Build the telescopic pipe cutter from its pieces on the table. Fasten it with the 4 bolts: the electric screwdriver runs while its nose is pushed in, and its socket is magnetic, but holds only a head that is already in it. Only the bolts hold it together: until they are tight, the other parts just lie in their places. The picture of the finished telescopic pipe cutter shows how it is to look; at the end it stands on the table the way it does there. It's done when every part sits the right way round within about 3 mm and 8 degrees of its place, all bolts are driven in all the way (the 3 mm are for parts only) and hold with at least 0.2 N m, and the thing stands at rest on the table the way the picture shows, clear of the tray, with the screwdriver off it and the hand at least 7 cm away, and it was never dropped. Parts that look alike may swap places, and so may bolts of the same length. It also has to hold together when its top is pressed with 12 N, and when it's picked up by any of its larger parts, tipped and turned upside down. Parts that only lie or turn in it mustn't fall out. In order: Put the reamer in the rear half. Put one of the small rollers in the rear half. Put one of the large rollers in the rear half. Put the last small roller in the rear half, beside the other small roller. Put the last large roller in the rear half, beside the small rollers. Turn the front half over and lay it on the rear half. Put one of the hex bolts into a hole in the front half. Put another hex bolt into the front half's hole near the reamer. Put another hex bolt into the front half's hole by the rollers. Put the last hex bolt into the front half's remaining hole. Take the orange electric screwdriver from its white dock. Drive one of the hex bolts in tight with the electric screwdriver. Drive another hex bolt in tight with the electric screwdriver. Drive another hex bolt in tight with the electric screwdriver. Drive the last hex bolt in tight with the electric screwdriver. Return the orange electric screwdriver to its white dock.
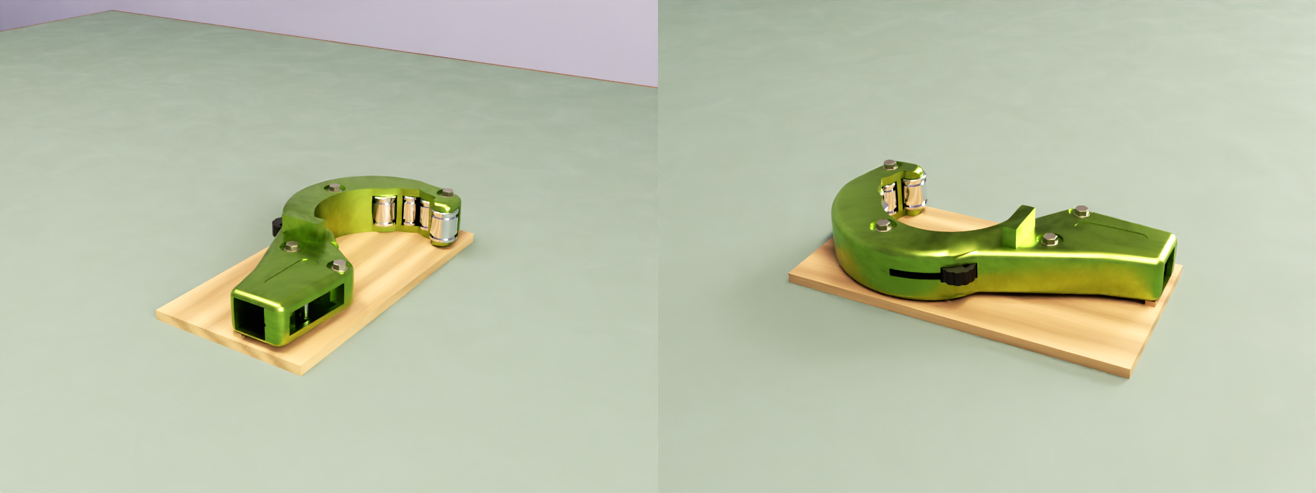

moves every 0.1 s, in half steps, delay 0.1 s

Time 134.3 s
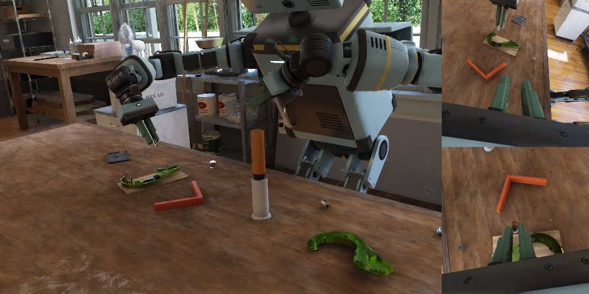C518 R441594562539583460421508439011e444548658 L516561521443557558571500570020e623545490

R427540510545506540500
R427552510543506538500
R433562511535504533500
R455562506522502520500 L500500500
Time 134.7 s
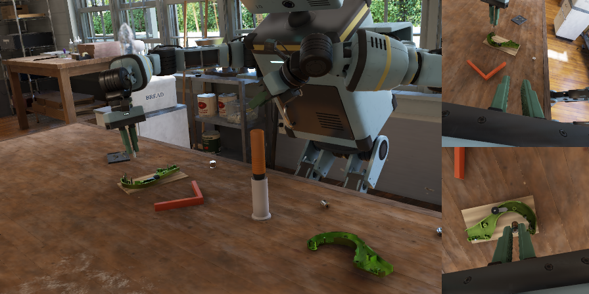C518 R424602565511599491416504445011e446543643 L516561521443558558571500570020e623545490

R480554502509500509500
R494538500
R500522500
hold
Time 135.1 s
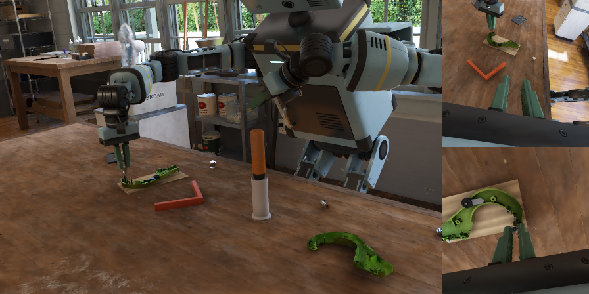C518 R417613567501600501416501446011e448546636 L516561521443558558571500570020e623545490

hold
hold
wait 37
R500500498
R500502494
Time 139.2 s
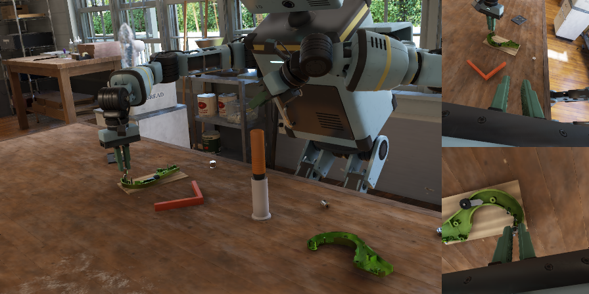C518 R417614566501600501416501446011e448547636 L516561521443558558571500570020e623545490

R503506492
hold
R500504498
R500504500
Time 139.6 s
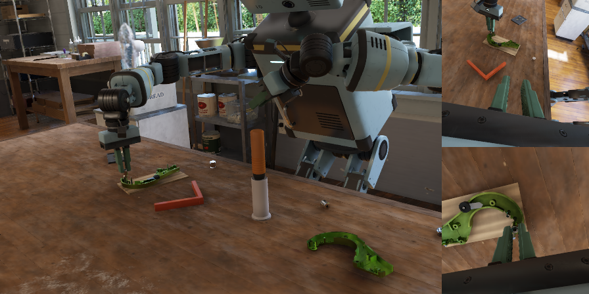C518 R418615565501600501416501446011e449547635 L516561521443558558571500570020e623545490

R502504500
R500504500
R500506502
R502508502
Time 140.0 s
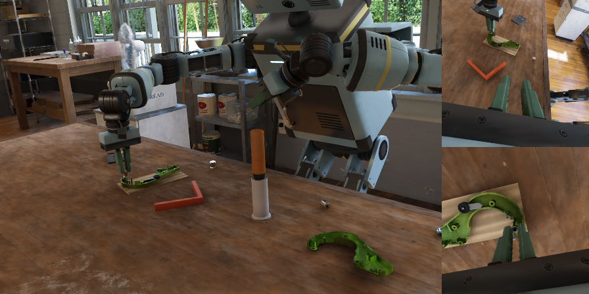C518 R418616565501600501416501446011e449548635 L516561521443557558571500570020e623545490

R500510500
R500510498
R500510498
R500510498
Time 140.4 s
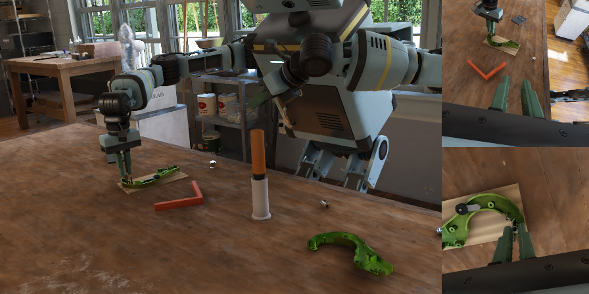C518 R418618565501600501416501446011e449549634 L516561521443558558571500570020e623545490

R500512500
R500512500
R500512502
R498510502
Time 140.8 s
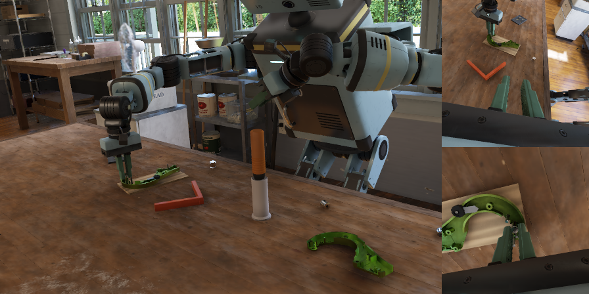C518 R418621565501600501416501446011e449550634 L516561521443558558571500570020e623545490

R498508502
hold
hold
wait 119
R500504500500500500515
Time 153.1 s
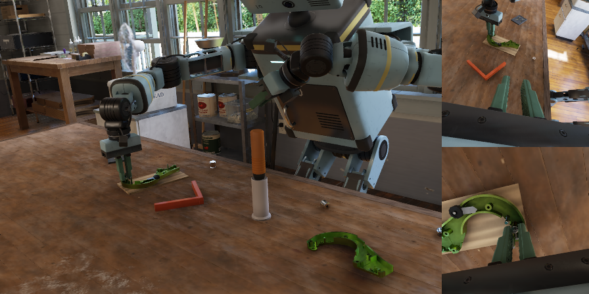C518 R418622565501600501416501446011e449551634 L516561521443557558571500570020e623545490

R500504500500500500505
hold
R500500500
R500498500
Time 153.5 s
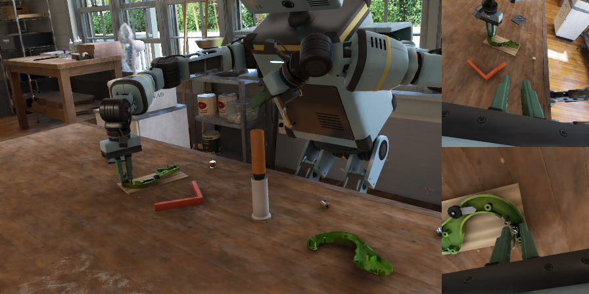C518 R418622565501600501416501446016e449551634 L516561521443558558571500570020e623545490

R500492500
R502478502
R506460502
R521446508e488464525
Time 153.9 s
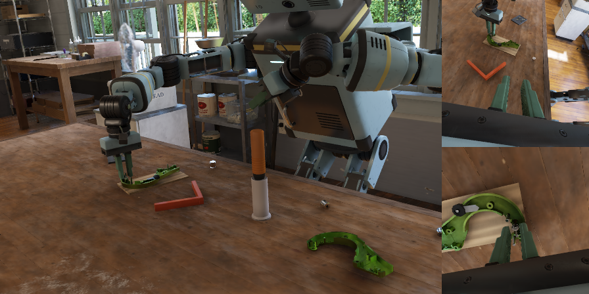C518 R418619566501600501416501446016e449550635 L516561521443557558571500570020e623545490

R549442520500496500500 Le500498500
R573444536500492500500
R587450539500490500500
R597474544502490498521
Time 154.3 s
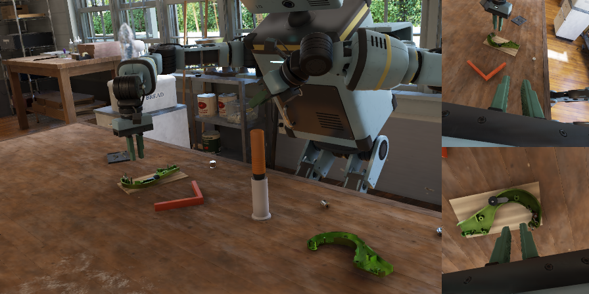C518 R430606571500600500418500443016e446541644 L516561521443557558571500570020e623544490

R599482542500490498500
R601488544500488498500
R599496544500488498500
R597504542502488498500
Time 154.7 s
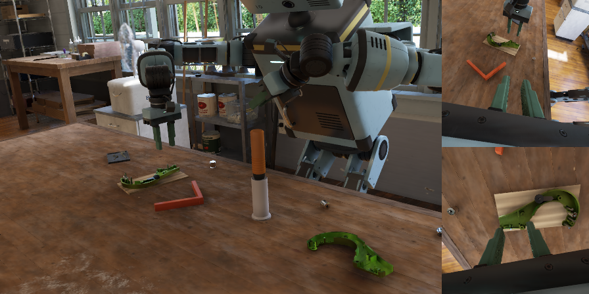C518 R452603581500600500423500436037e444538656 L516561521443557559571500570020e623544490

R597512542502488500500
R597522542500488500500e499502510
R589534543500490498500
R577544538500492498500
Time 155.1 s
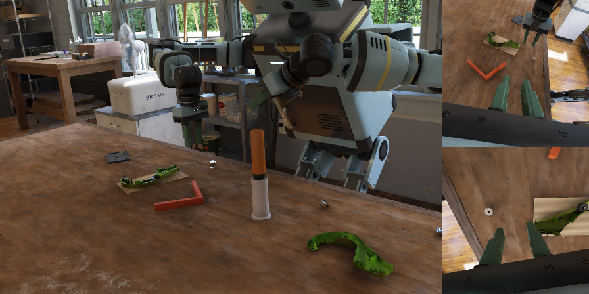C518 R472606590500600500429500429037e444538660 L516562521443558559571499570020e623545490

R560552527
R541550513
R518534505502498500500
R504518500
